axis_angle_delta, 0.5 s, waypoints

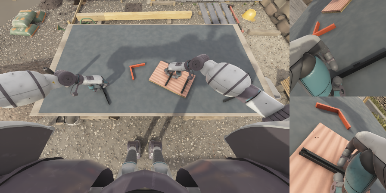R 595 -207 17, 3 3 -100, 52 85 4, 7, tips 24 39 133, 26 77 135, 9 56 79. L 485 325 18, 2 -3 -100, -52 85 -3, 8, tips 24 -38 133, 26 -78 135, 8 -54 93. Base. Head 0 68. Camera 130 0 724, 38 0 -93, 0 -100 0

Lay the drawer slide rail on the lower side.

right position: 0.0 0.0 0.0; gripper: 0.7; thumb: 0.0 0.0 0.0; index: 0.0 0.1 0.0; middle: 0.0 -0.2 0.8
left position: 0.1 -0.2 -1.6; rotation: -0.64 0.76 -0.07 0.2; gripper: 0.8; thumb: 0.0 0.0 -0.1; index: 0.0 0.0 0.0; middle: 0.0 0.0 0.0
base: 0.0 0.0 0.0
